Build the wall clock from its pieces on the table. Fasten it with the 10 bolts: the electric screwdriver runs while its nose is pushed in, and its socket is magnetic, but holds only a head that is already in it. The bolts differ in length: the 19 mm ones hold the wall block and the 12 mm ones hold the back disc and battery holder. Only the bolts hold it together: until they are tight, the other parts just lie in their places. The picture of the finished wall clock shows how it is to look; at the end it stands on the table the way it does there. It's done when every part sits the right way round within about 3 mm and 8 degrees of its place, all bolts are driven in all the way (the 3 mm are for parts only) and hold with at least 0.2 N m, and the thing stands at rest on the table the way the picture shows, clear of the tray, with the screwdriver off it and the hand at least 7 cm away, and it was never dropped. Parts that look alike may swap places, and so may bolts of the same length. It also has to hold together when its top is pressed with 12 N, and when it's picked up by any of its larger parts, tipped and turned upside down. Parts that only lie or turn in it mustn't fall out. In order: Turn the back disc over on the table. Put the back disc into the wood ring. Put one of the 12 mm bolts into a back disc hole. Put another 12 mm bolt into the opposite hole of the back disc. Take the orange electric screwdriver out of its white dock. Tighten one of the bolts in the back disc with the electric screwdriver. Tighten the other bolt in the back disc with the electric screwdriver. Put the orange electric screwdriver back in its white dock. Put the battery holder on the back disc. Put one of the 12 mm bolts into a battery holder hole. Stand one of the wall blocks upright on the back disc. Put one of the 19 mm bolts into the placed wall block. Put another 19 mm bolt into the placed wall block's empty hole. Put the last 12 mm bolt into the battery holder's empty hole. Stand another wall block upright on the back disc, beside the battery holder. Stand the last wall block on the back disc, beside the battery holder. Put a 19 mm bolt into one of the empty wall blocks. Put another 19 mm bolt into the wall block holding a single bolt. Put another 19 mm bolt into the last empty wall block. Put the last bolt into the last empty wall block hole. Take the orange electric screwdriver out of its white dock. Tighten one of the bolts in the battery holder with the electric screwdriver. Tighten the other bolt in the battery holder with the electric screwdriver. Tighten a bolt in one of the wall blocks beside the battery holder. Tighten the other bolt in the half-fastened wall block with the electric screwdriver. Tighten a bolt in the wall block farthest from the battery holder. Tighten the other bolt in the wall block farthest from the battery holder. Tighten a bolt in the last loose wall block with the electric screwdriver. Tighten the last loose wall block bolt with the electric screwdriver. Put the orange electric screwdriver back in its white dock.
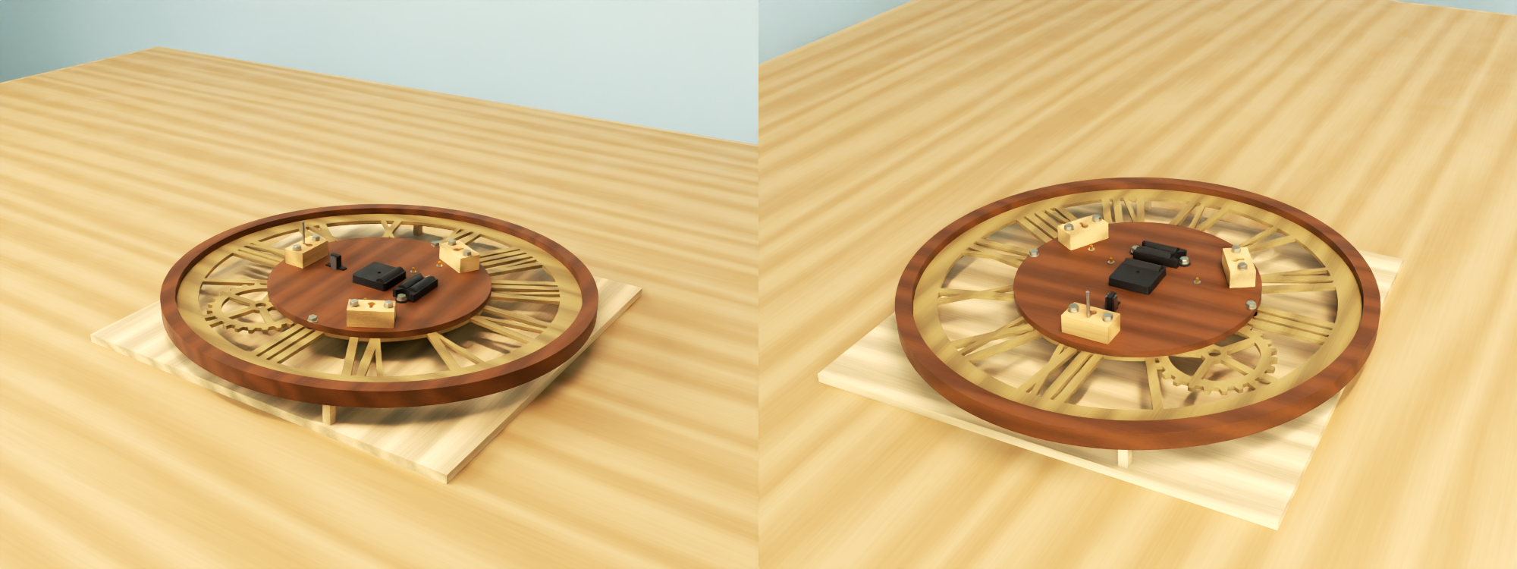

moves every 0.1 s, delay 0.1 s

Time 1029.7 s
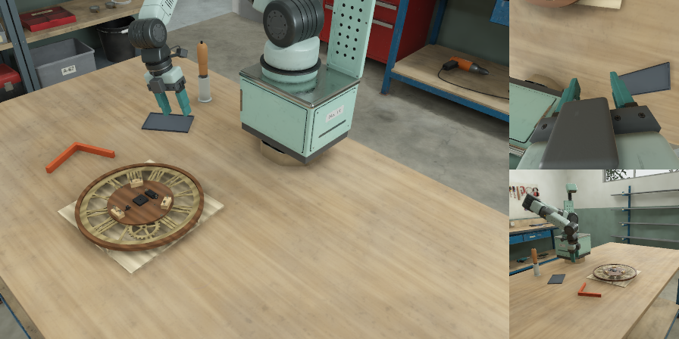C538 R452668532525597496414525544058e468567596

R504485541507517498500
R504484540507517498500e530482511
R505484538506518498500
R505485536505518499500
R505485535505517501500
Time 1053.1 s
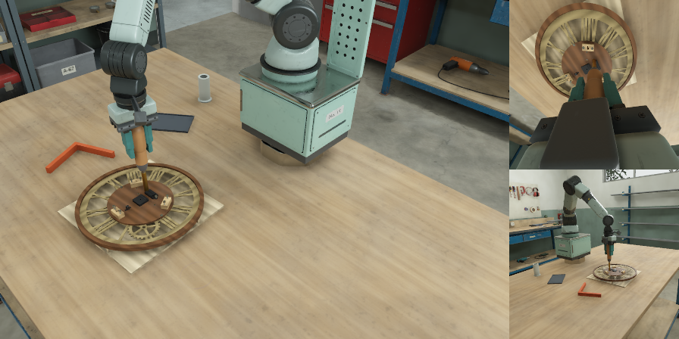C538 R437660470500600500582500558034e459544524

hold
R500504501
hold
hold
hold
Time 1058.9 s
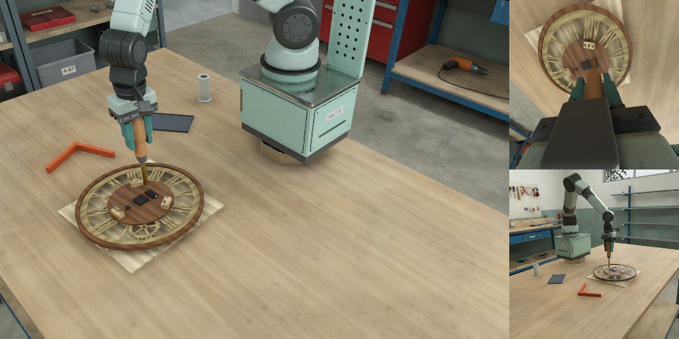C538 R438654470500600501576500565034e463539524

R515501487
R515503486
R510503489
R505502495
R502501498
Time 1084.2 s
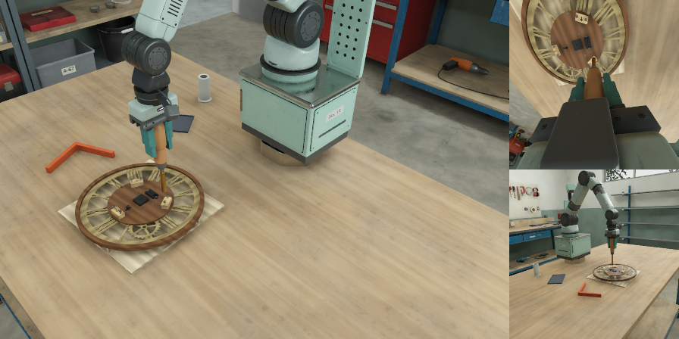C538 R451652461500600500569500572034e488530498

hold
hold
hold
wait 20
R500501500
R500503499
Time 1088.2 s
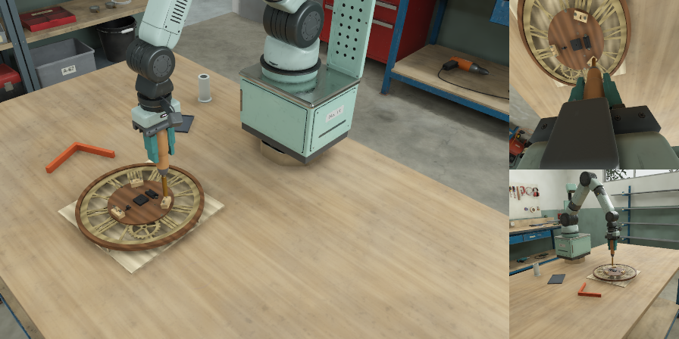C538 R452655461499600500569501572034e487531496

hold
hold
R503504500
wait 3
R503505500
hold
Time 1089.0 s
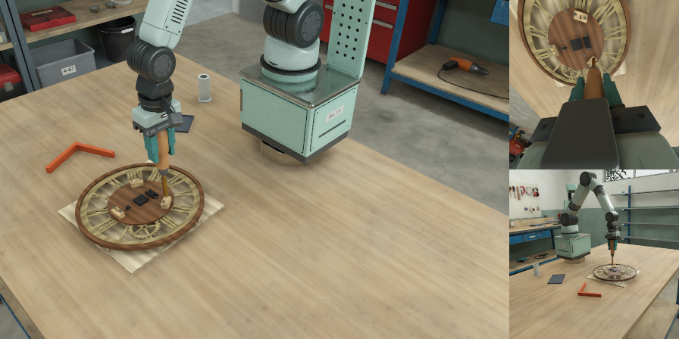C538 R452655461498600500569501572034e487531496

R503504500
hold
hold
hold
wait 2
R503505499
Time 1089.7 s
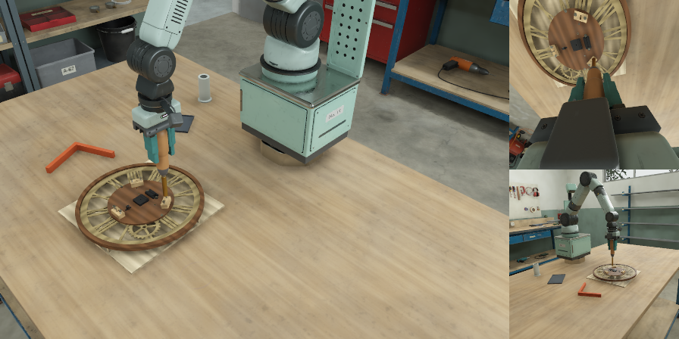C538 R452656461498600500569501572034e487531496

hold
R503504500
hold
hold
hold
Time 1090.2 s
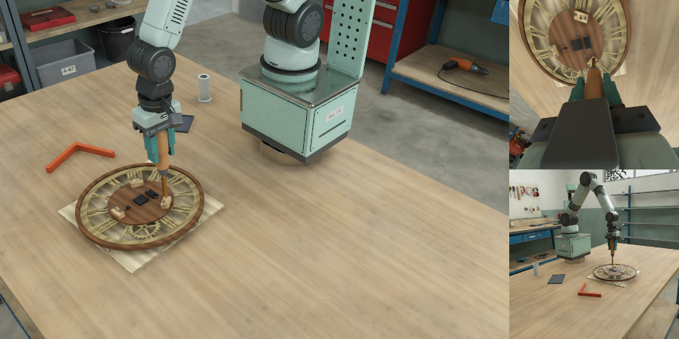C538 R452656461498600500569501572034e487531495

hold
R504505500
hold
hold
R504504500
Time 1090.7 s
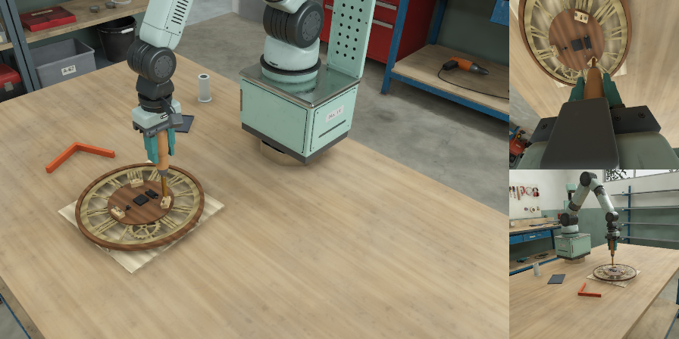C538 R452656461497600500569502572034e488531495

hold
hold
R504505500
hold
hold
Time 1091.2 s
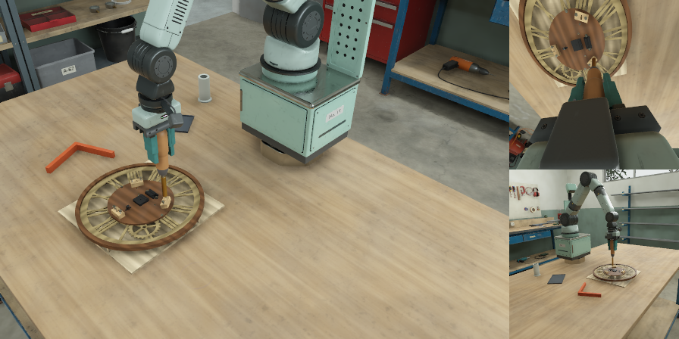C538 R452656461497600500569502572034e488531495

hold
hold
hold
hold
hold
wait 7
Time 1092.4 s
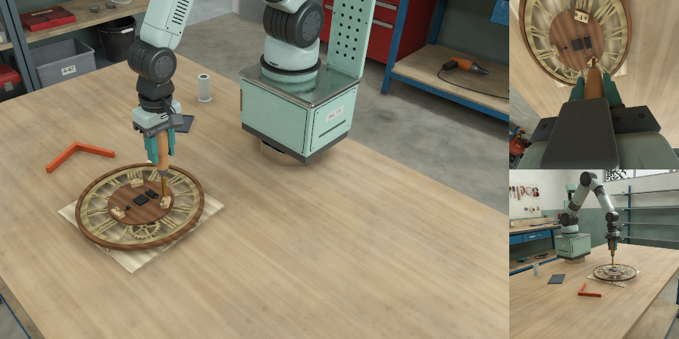C538 R452656461497600500569502572034e488531495

hold
hold
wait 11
Re497503497
R504500500
R504489500
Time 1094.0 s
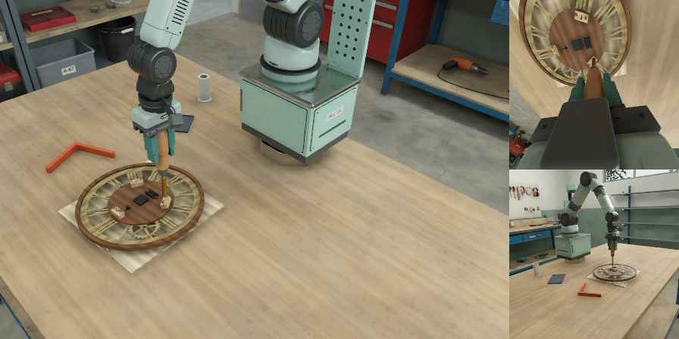C538 R452656461497600500569502572034e488531495

R503484500
R500489500
hold
R500499500
hold
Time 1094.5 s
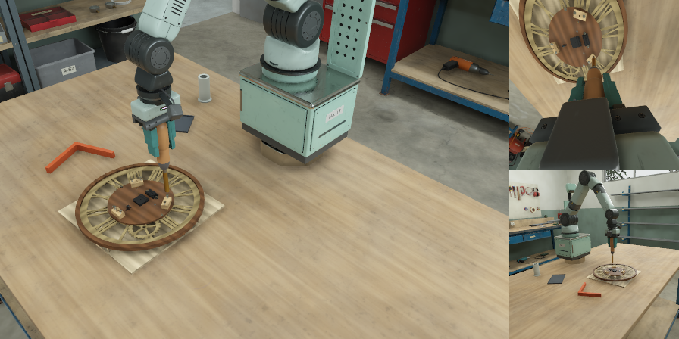C538 R453651461500600500569500572034e490529497

hold
hold
hold
hold
hold
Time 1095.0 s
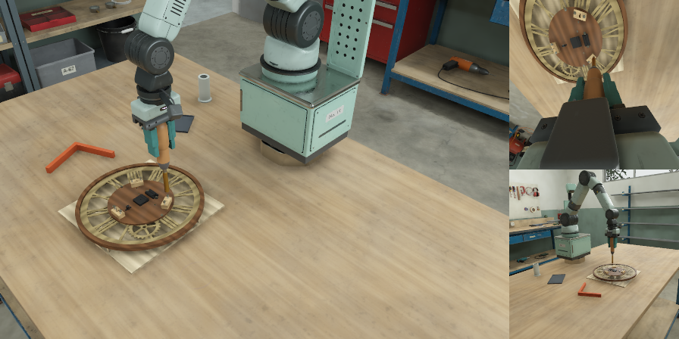C538 R453651461500600500569500572034e490529497

hold
hold
hold
hold
hold
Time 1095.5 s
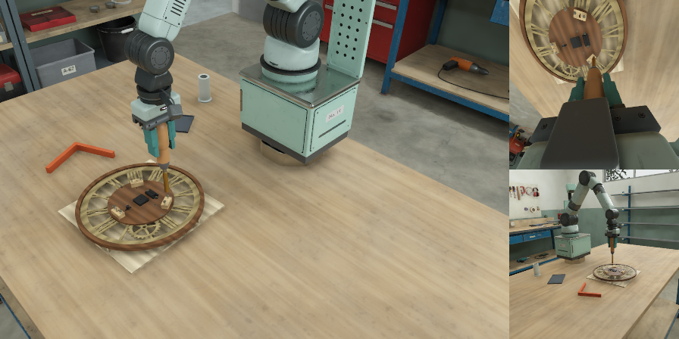C538 R453651461500600500569500572034e490529497

hold
hold
hold
hold
hold
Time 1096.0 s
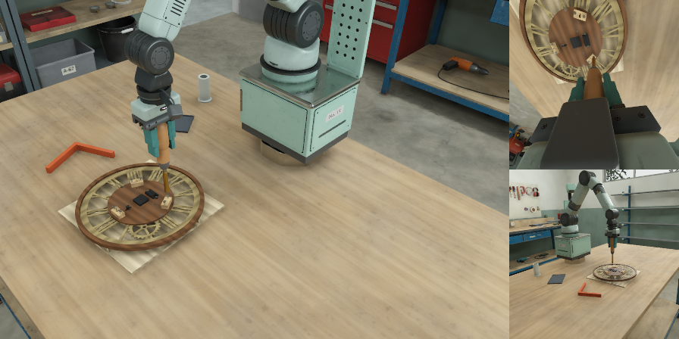C538 R453651461500600500569500572034e490529497

hold
hold
hold
hold
R500500500
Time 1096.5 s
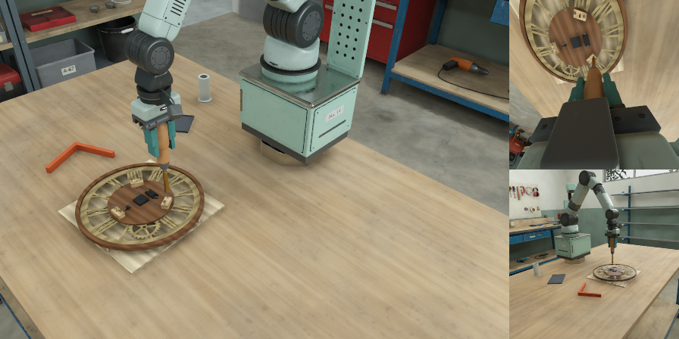C538 R453651461500600500569500572034e490529497

R500502500
R500504500
R500504500
R500504501
R500504501
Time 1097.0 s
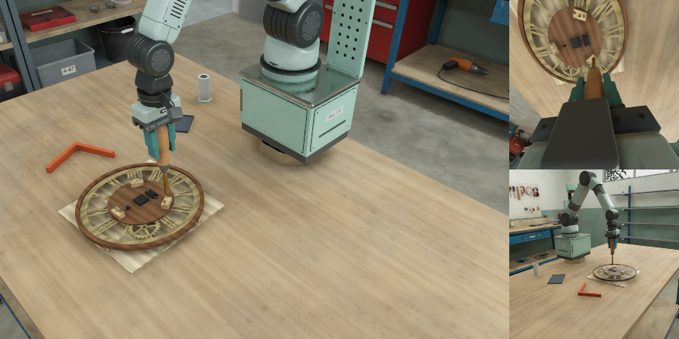C538 R453653461500600500569500572034e489530496

R500504500
R500504499
R500504500
R500504501
R501503501
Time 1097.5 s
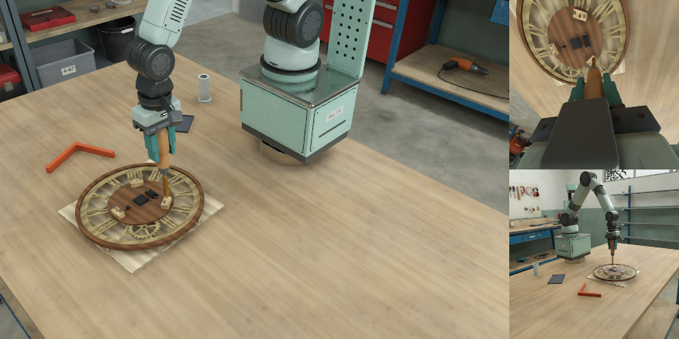C538 R452655461499600500569501572034e488531495

R502503501
R502504501
hold
hold
R502504500
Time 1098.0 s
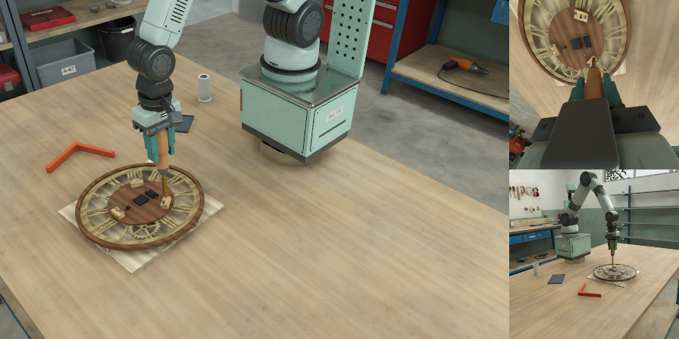C538 R452655461498600499569501572034e488531495

hold
R503504501
hold
R503504501
hold
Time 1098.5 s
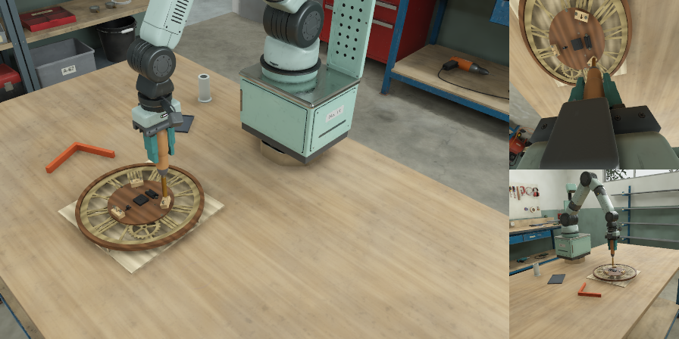C538 R452655461498600499569502572034e488531495

hold
R503504501
R504505500
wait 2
R503504501
hold
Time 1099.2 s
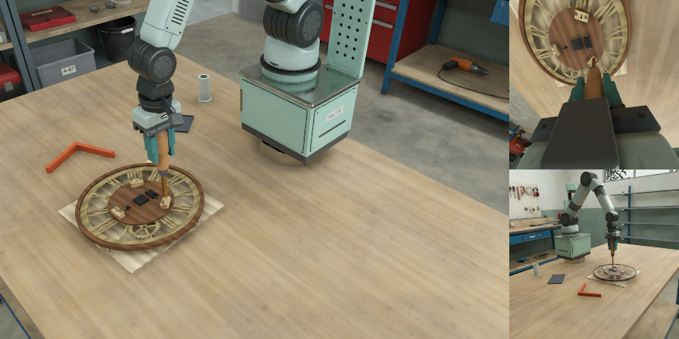C538 R452656461498600500569502572034e488531494

hold
hold
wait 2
R503505501
hold
hold
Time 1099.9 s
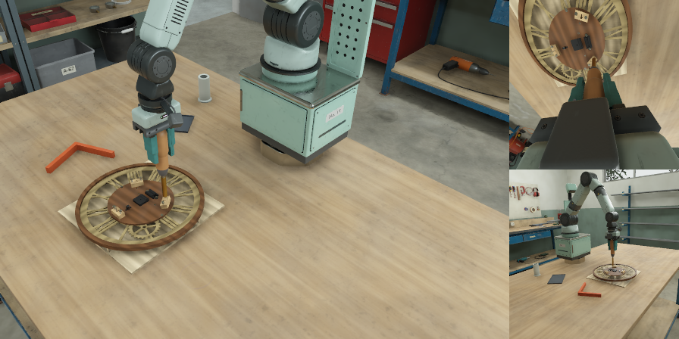C538 R452656461498600500569502572034e488531495

hold
R504504501
hold
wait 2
R503505501
hold
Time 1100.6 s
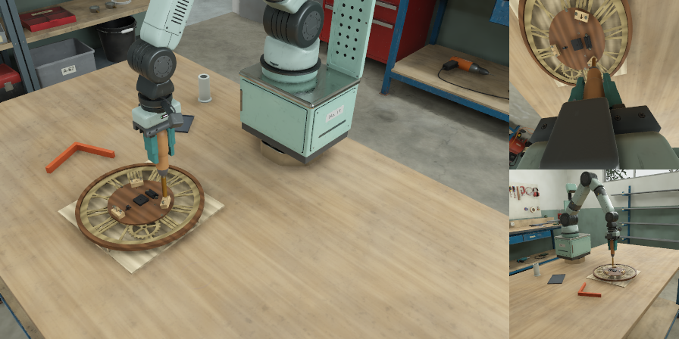C538 R452656461498600499569502572034e488531495

hold
hold
hold
hold
R504504501
hold
hold
hold
R503505501
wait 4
R504504501
hold
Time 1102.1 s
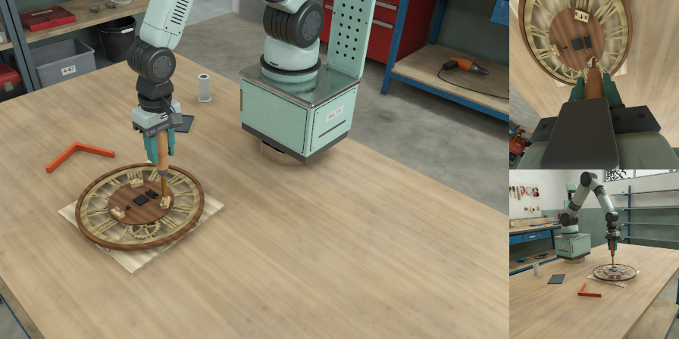C538 R452656461498600499569502572034e488531495

hold
R504505501
hold
hold
hold
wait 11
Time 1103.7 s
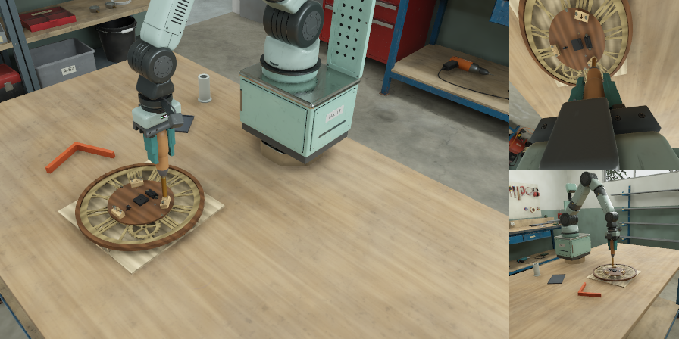C538 R452656461497600499569502572034e488531495

hold
hold
hold
hold
hold
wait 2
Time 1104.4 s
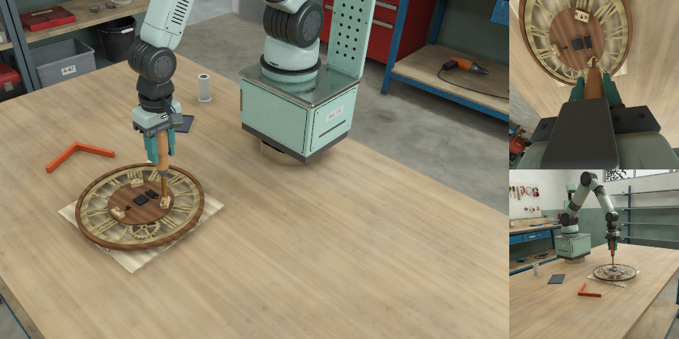C538 R452656461497600499569502572034e488531495

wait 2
Re502504491
hold
R504504500
R503503501
R503502501
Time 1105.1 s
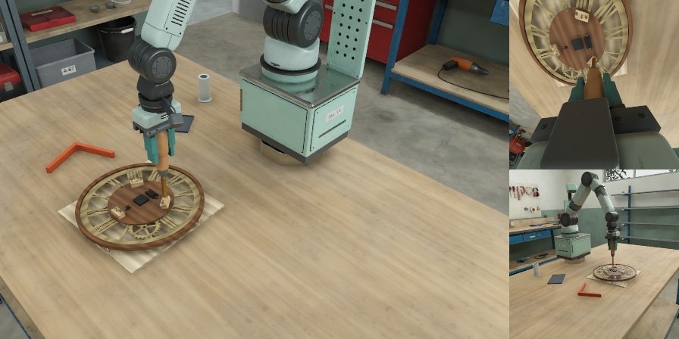C538 R452656461497600499569502572034e490531493

R504500501
R504499501
R504499501
R503500501
R502500501
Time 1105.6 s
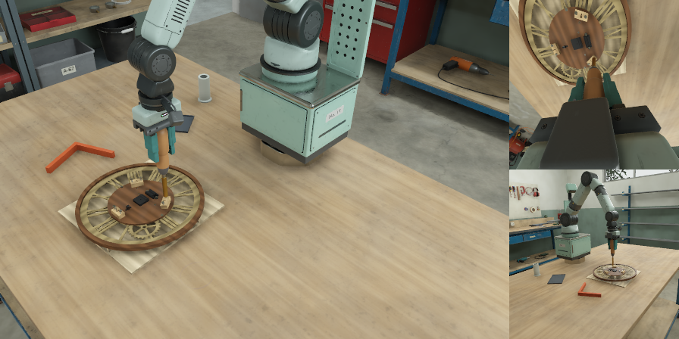C538 R452654461498600500569502572034e491531493

hold
hold
hold
R500501500
hold
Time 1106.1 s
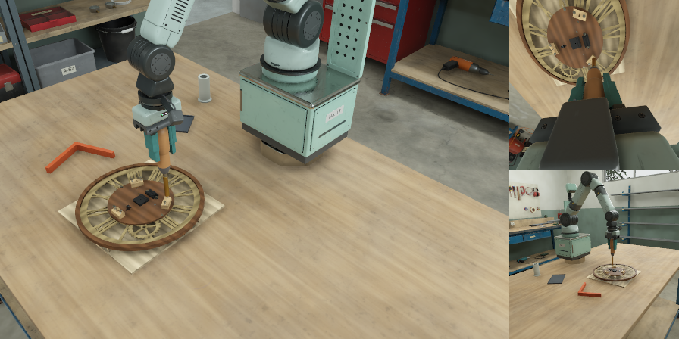C538 R453654461500600500569501572034e490531494

hold
hold
hold
hold
hold
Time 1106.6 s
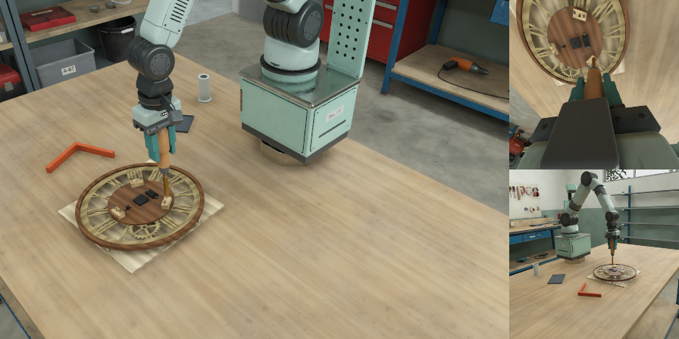C538 R453654461500600500569500572034e490531494

hold
hold
hold
hold
hold
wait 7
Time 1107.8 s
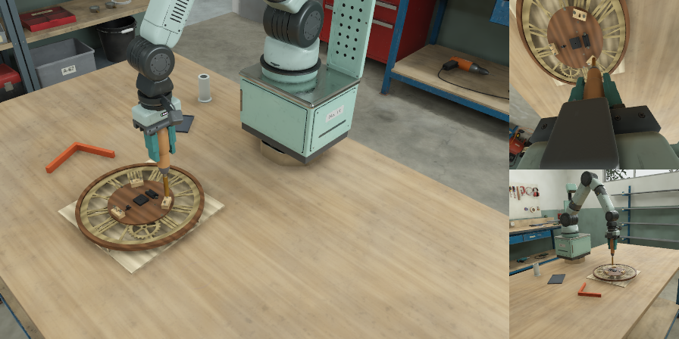C538 R452654461500600500569500572034e490531494

hold
hold
R501501500500500500500
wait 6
R501502500
hold
R500503500
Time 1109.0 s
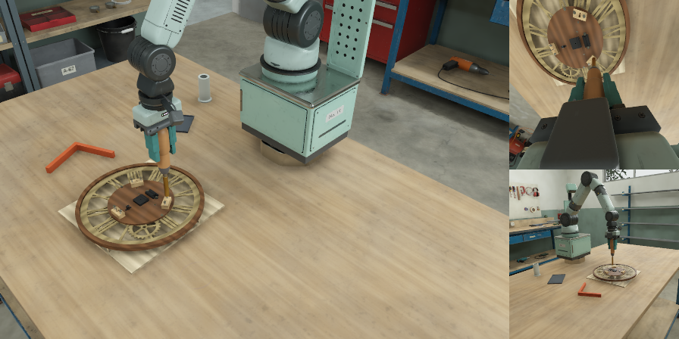C538 R453654461499600500569501572034e491531493

R500503500
R501503500
R501503500
hold
R501503500
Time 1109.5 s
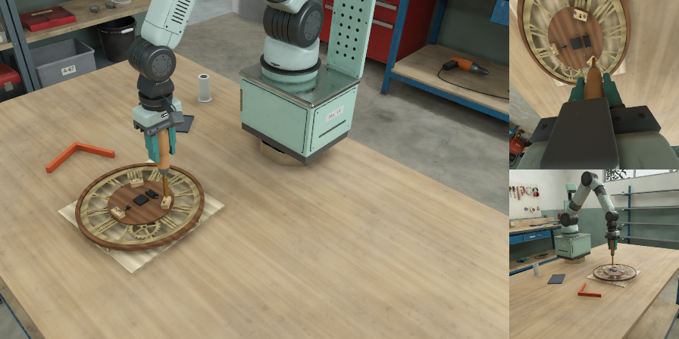C538 R452655461498600500569501572034e491531493

R502504500
hold
hold
hold
R502504501
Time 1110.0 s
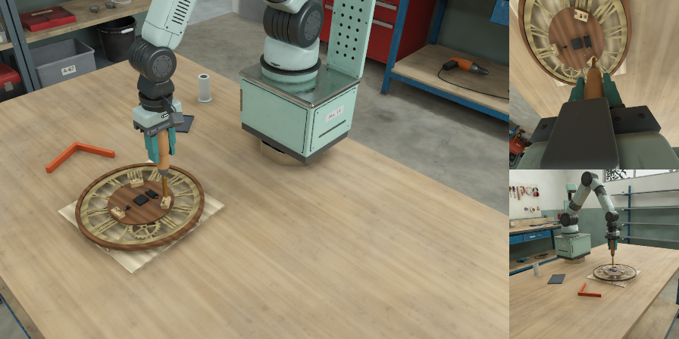C538 R452655461498600500569502572034e491531493

hold
hold
hold
hold
hold
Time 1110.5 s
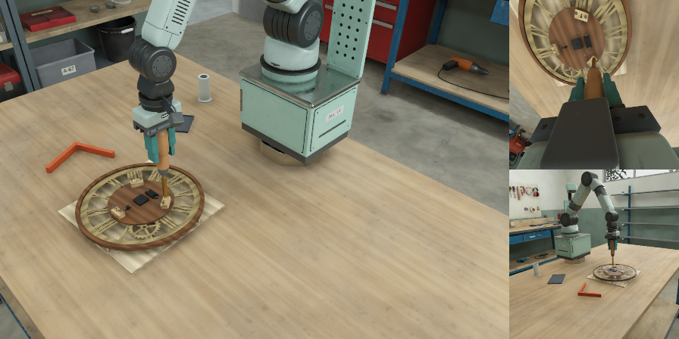C538 R452655461498600499569502572034e490531493

Re504503491
R503496501
R502485501
R501484500
R499490499
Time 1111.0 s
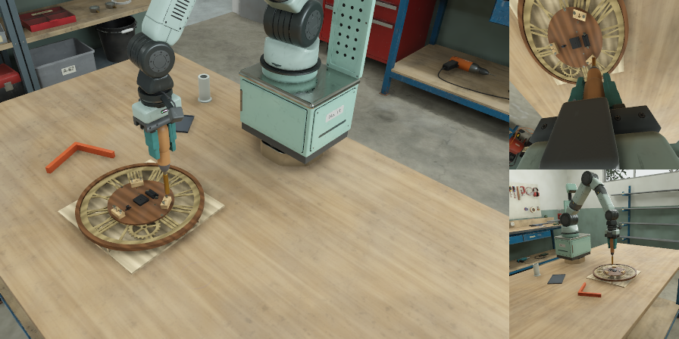C538 R453652461500600500569500572034e493530492

hold
hold
hold
hold
hold
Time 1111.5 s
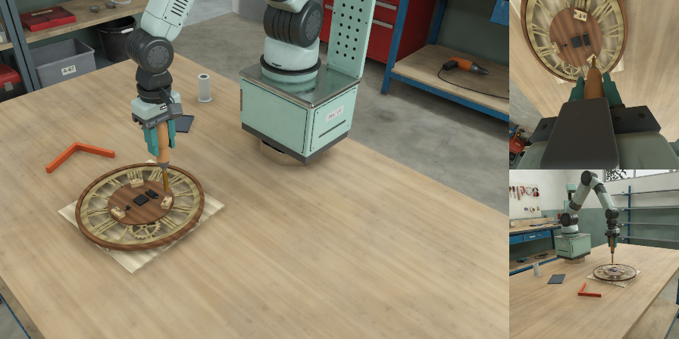C538 R453650461500600500569500572034e494529493

hold
hold
hold
hold
R498501498
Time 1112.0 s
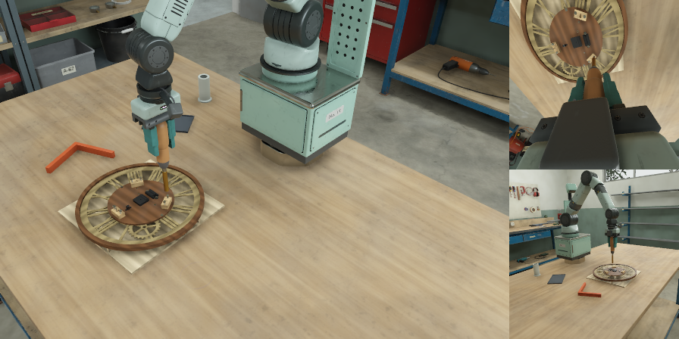C538 R453650461500600500569500572034e494529493

R495504495
R494504494
hold
hold
hold
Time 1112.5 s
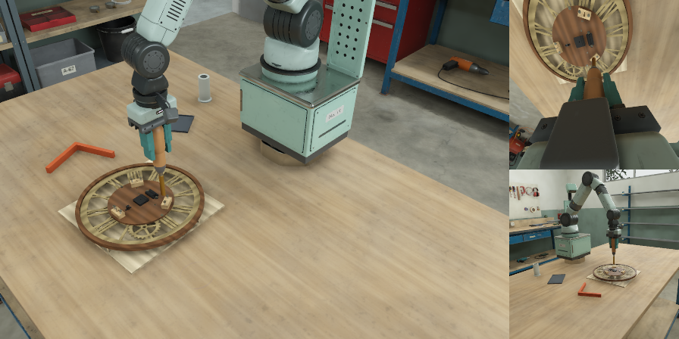C538 R451652459500600500569500572034e493531491

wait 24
R501500501
R504502504
R507503506
R505503504
R502504502
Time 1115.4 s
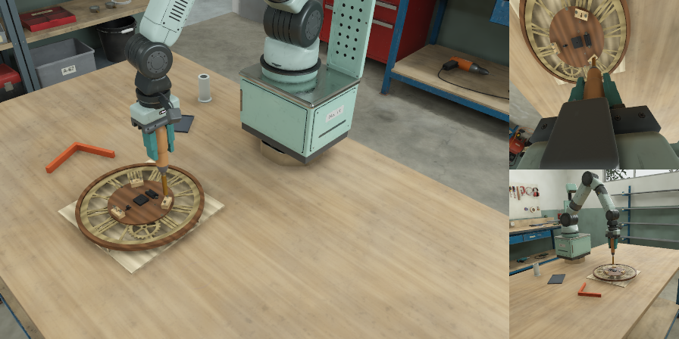C538 R452653460500600500569500572034e493530492

R500504500
R500504500
R500504500
R500504500
hold
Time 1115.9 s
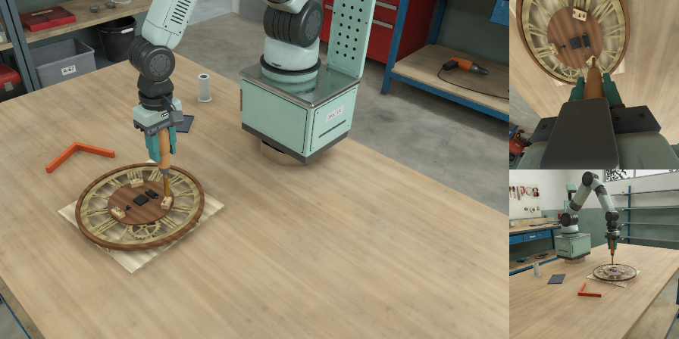C538 R453655461499600500569501572034e493531491

R501503500
R501504501
hold
hold
R500503500
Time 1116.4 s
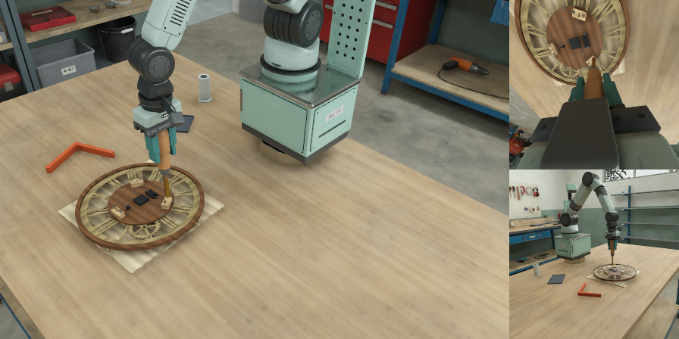C538 R453655461500600500569500572034e492531491

hold
R500503500
R500503500
R500504500
hold
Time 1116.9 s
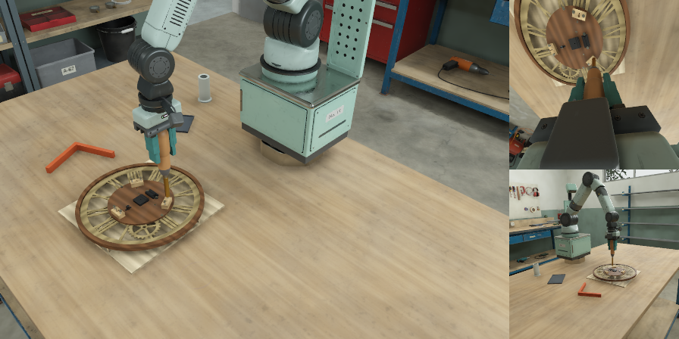C538 R453656461500600500569500572034e492532491

hold
hold
R501503500
hold
hold
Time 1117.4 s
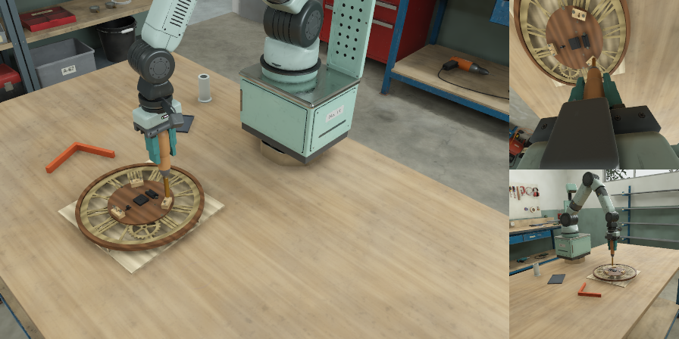C538 R453656461500600500569500572034e492532491

R500504500
hold
hold
hold
hold
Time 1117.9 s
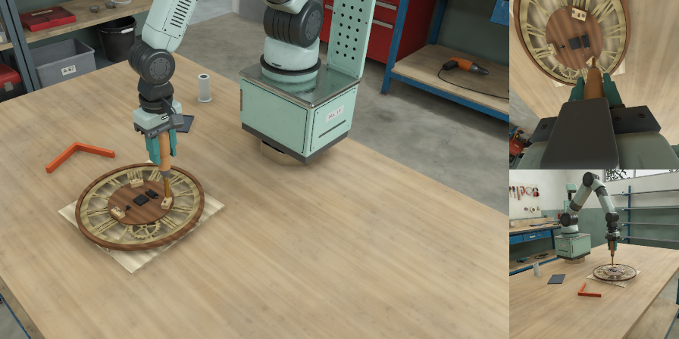C538 R453656461500600500569500572034e492532490

hold
hold
R500504500
hold
hold
